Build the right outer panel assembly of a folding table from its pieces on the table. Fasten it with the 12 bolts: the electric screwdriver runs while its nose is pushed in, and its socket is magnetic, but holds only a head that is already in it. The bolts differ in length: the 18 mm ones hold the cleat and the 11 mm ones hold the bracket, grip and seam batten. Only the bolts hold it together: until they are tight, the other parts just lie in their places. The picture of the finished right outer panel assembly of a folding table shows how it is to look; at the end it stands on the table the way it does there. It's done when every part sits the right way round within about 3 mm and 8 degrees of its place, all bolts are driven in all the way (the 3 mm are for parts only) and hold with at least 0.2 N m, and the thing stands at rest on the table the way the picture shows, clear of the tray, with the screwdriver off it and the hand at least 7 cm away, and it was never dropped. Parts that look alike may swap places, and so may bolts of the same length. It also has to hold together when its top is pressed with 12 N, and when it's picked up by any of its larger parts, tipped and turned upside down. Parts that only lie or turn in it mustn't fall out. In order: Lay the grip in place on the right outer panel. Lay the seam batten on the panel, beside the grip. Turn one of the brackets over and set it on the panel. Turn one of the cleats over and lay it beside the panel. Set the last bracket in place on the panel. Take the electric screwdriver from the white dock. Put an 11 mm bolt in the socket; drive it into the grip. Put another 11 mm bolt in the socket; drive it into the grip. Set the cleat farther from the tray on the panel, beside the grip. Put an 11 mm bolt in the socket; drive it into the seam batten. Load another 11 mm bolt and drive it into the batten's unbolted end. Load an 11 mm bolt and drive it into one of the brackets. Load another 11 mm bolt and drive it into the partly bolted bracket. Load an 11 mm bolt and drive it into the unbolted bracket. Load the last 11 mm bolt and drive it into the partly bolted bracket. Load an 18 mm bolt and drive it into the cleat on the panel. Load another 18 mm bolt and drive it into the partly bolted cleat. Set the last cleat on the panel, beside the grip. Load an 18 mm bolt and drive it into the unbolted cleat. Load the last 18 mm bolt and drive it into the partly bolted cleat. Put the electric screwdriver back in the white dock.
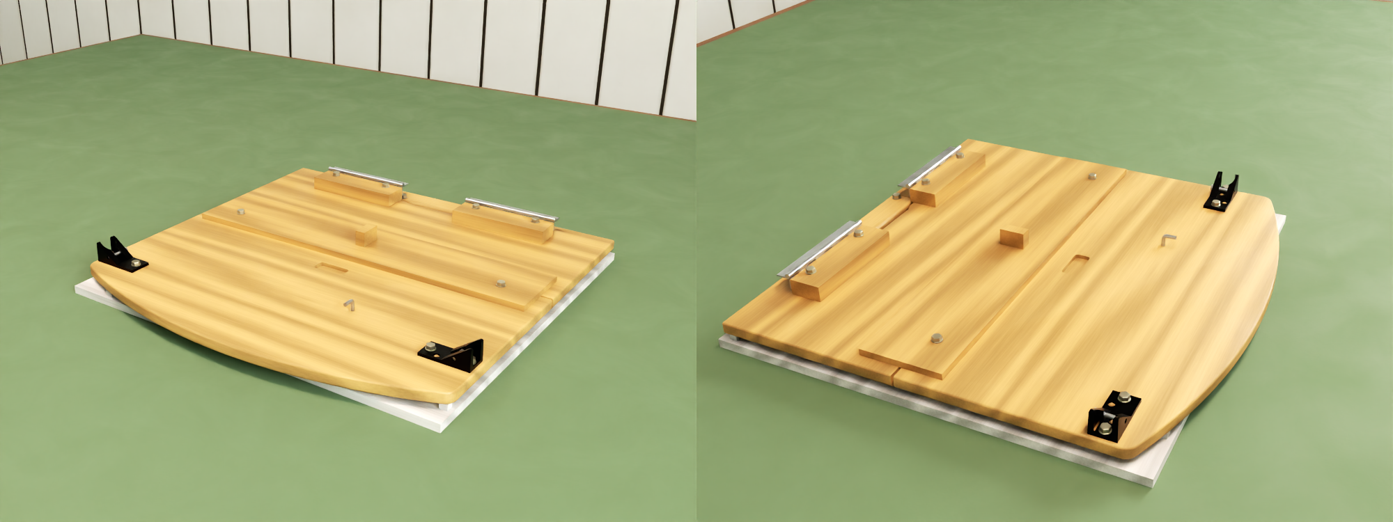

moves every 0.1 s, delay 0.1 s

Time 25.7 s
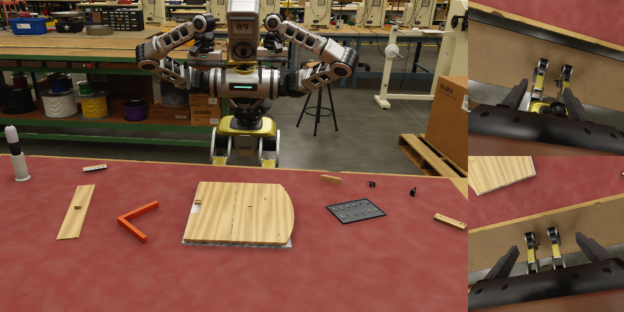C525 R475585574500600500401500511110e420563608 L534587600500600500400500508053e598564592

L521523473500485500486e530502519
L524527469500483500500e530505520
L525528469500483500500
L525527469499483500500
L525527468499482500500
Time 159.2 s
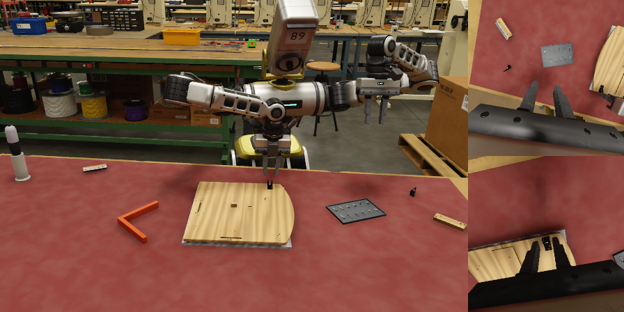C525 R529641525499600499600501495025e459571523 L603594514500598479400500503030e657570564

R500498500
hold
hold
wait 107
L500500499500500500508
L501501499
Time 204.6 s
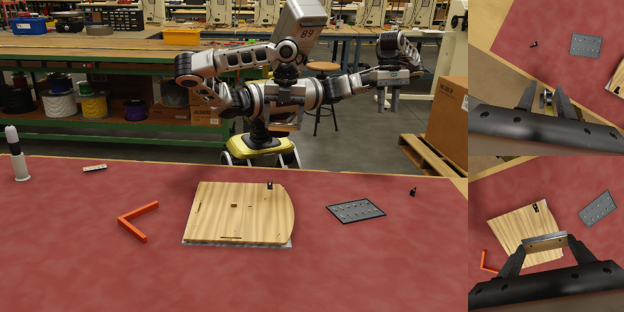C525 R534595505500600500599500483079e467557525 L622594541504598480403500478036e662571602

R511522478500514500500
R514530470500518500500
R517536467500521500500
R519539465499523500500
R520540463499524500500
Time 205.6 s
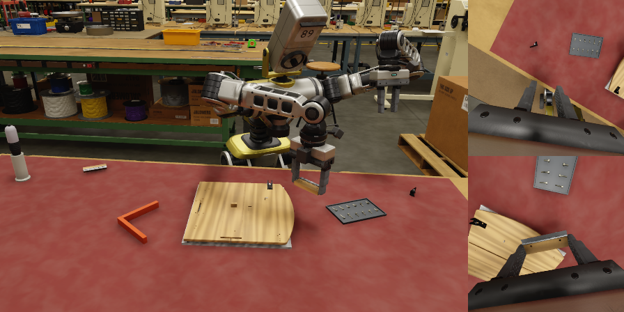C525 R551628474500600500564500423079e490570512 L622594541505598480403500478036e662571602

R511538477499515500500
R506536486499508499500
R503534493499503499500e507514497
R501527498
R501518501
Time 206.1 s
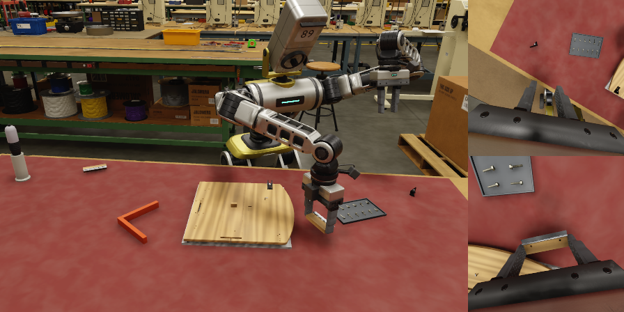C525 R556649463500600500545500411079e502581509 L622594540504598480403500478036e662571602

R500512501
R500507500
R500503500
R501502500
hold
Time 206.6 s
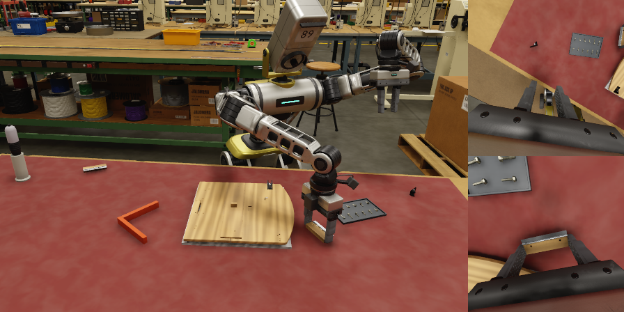C525 R557654464500600500545500411079e502584508 L622594541504598480402500478036e662571602

hold
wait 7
R501501500
R501500500500500500514
R501500501500500500512
hold
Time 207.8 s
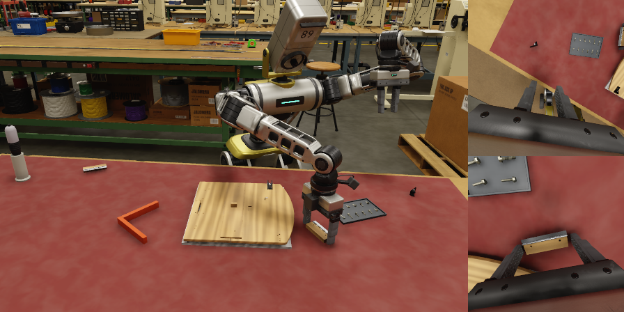C525 R557654464500600500545500411093e503584508 L622594541504598480403500478036e662571602

hold
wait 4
R500499500
R500495500
R500490500
R500483500
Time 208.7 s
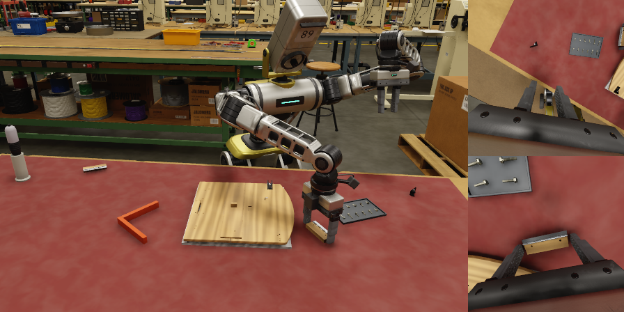C525 R557654464500600500545500411091e502583508 L622594541504598480402500478036e662571602

R501478500
R500479500
R500484500
R500491499
hold
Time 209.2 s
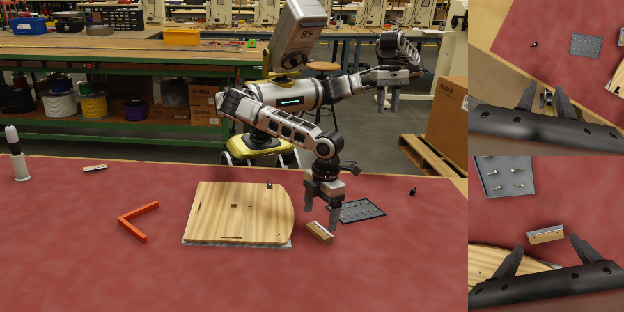C525 R557644464500600500545500411091e502579509 L622594541504598480402500478036e662571602

R500500500
hold
hold
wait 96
L500500500500500500482
L501501499500499500500
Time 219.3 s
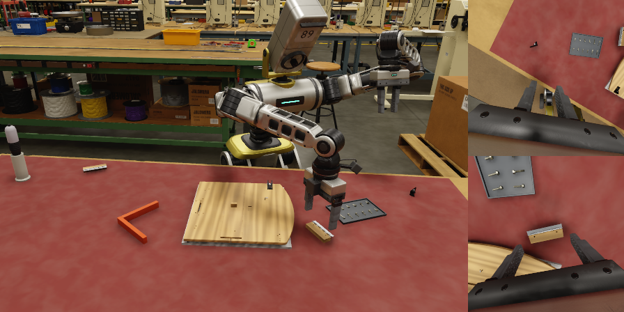C525 R557643464500600500545500411091e502579509 L622594541504598480402500478033e662571602

L502503498500496501500
L506511495501486503500
L510520492502475505500
L515529488502465507500
L518535485502457508500e504511500
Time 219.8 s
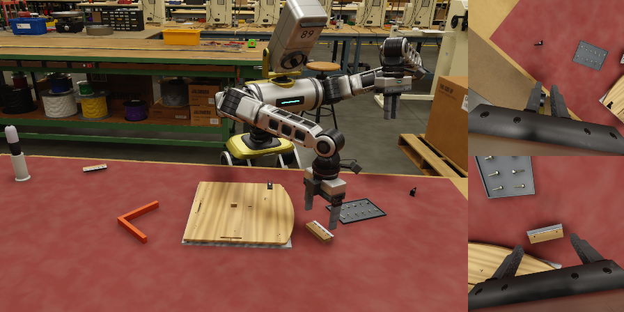C525 R557643464500600500545500411091e502579509 L625600538504598483412495453018e662573601

L520538484503453508500
L521539484503452507500
L520537485503454506500
L518535485503456505500
L518535483503455504500e499508490
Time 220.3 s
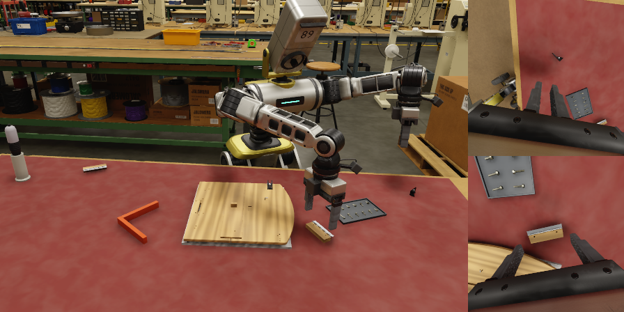C525 R557643464500600500545500411091e502579509 L636620530502600491480492402018e664580599

L519536483504453504500
L518536484503454503500
L516536486503458502500
L512531490502470501500
L508525494501482500500
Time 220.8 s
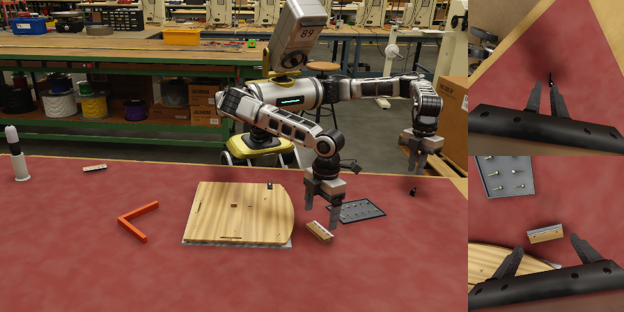C525 R557643464500600500545500411091e502578509 L646640522500600499557500418018e663586593

L504514497501492500500
L502506499
L501502500
hold
hold
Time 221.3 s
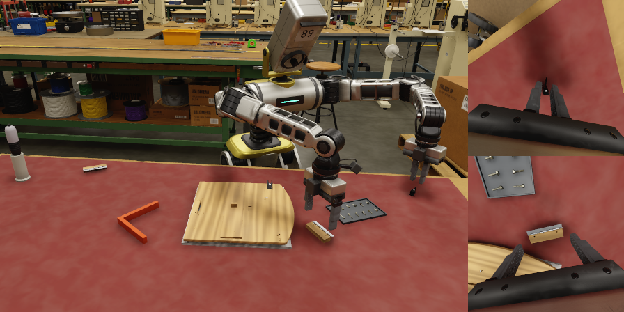C525 R557643464500600500545500411091e502578509 L648645520500600501566501425018e663589591

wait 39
L500501500
L500503500
L500508500500499500500
L500515499
L501518499
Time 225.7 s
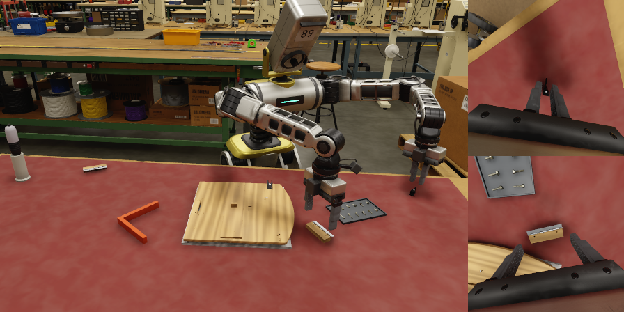C525 R557643464500600500545500411091e502578509 L648647520500600501566501425018e663589591

L501517500
L500512500
L499507500
hold
L500501500
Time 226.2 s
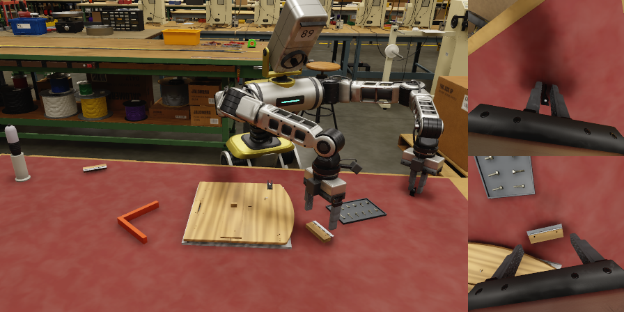C525 R557643464500600500545500411091e502578509 L648654520500600500566501425018e663592590

L501500500499500500497
L500500500500500500508
L500500500500500500508
hold
L500500500500500500497
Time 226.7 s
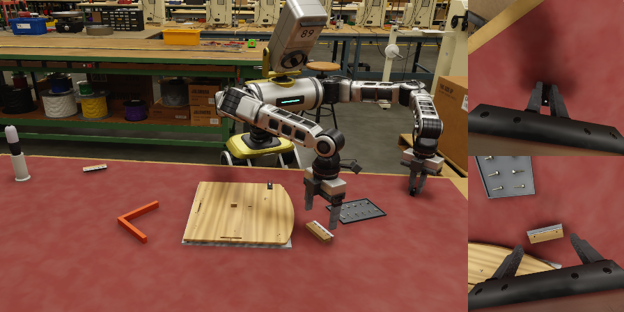C525 R557643464500600500545500411091e502578509 L648655520500600500566500425014e663593590

hold
L500500500500500500497
hold
L500500500500500500497
hold
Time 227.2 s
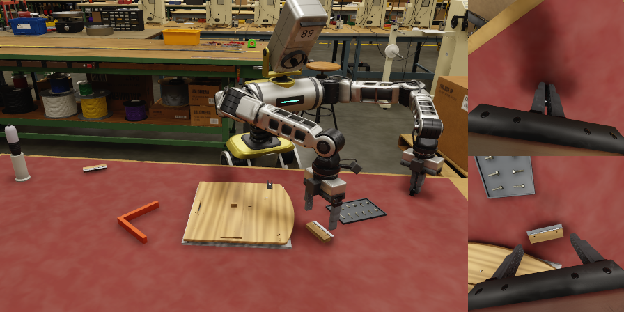C525 R557643464500600500545500411091e502578509 L648655520500600500566500425006e663593590

hold
hold
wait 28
R500500500500500500460
R500499500500500500460 L500499500
R500498501500499499460 L500498501
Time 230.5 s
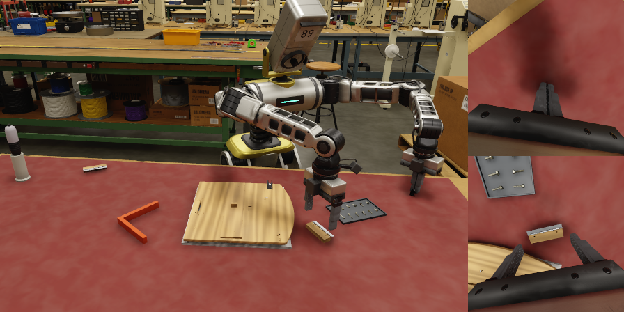C525 R557643464500600500545500411091e502578509 L648655520500600500566500425002e663593590

R502492505501494496473 L500491500e499492501
R504485510503486491500 L500482499
R507478517503476485500 L498472498500501500500
R510474522502468479500 L495466498499503501500
R513472527500464474500 L486468494498512503500
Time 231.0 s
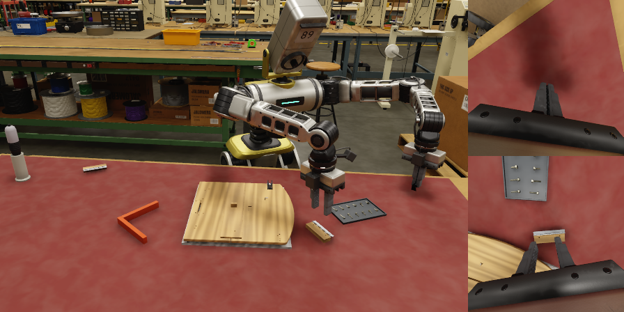C525 R559637468512599504562496422033e495577510 L647648520500600500566500425002e662589590

R514471529498462472500 L475476489496524506500
R513470528494462470500 L464482483493534509500
R511470526492465470500 L457485480491541510500
R510469525489468470500 L452486479488545510500
R511470525487471469500e476516504 L450487479484547510500
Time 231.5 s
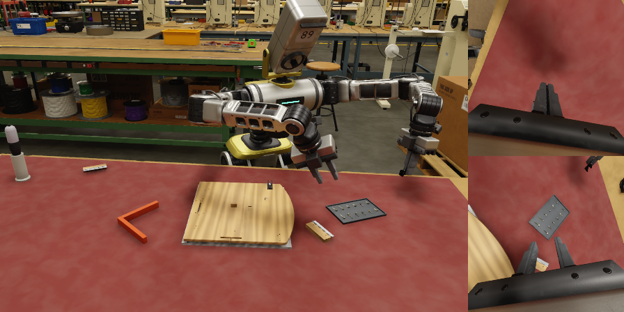C525 R565621483552583521585452478033e476583510 L633634513486599493523497403002e659587586

R510474522487476471500 L451487478482546509500
R508480518488482476500 L452487478480544508500
R505488511492489485500 L452488477478542507500
R503495506497495494500 L453487477477541506500e485507481
R506502504499498498500 L458488480478536505500
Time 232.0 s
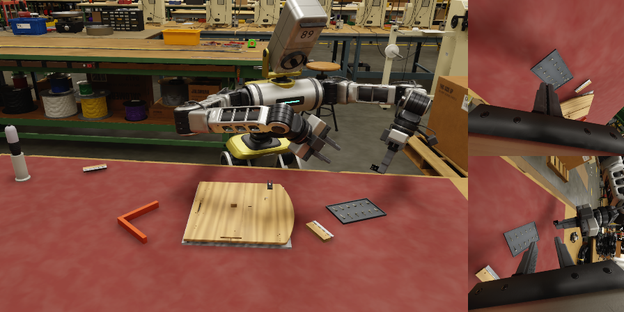C525 R570609493575558531555419521033e467591512 L606627501461590483448463423002e654591576

R510508505 L466491484480529504500
R517514507 L478495490486518502500
R522517508 L489497495493509501500
R523517509 L496499499
R520515508 L499500500
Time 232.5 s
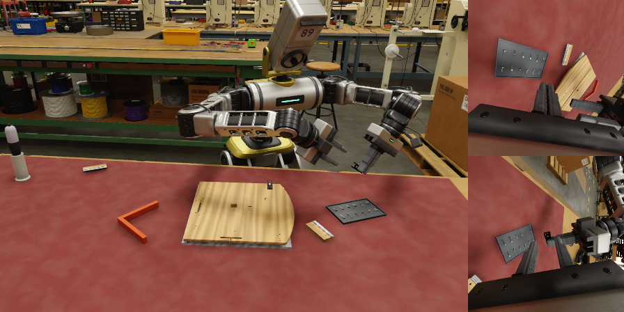C525 R577614496575557532553418523033e471592510 L591623493447582478425443467002e648594570

R513511506
R507506503
hold
R501500500
hold
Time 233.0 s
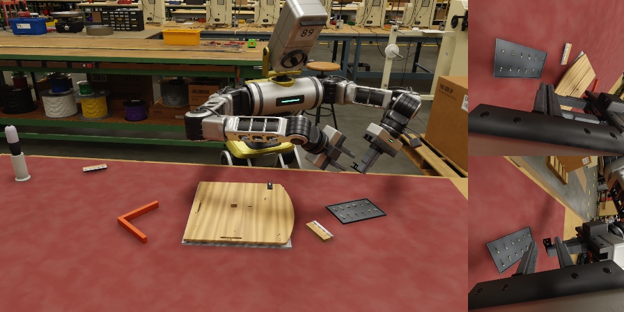C525 R583619499575557532553418522033e475594509 L590623493447582478425443468002e648594570

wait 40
R501501500
R502501501
R505503502500499500500
R507505503499499499500
R508506503499499499500
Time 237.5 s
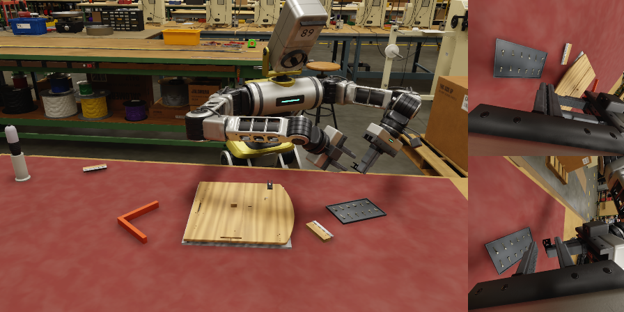C525 R584619500575557532553418523033e476594508 L590623493447582478425443468002e648594570

R508506503
R506504502
R503502501
R501501500
hold
